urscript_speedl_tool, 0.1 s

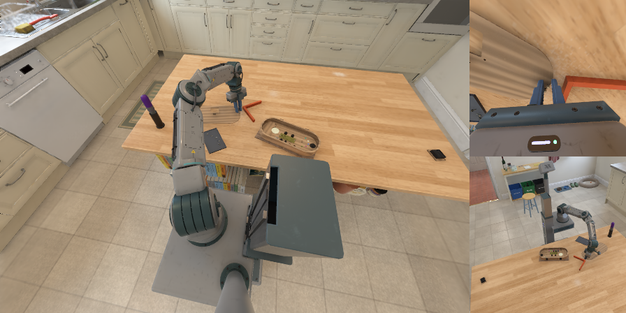R 23 651 737, 14 97 -19, 79 1 61, 15. Base. Head -80 58. Camera 670, 0 85 53, 100 0 0

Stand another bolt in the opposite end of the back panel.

speedl(in_tool([-0.014, -0.001, -0.058, 0.00, 0.00, 0.00]), a=5)
rq_move(220)
set_base([0.000, 0.000, 0.00])
set_head([0.00, 0.00])
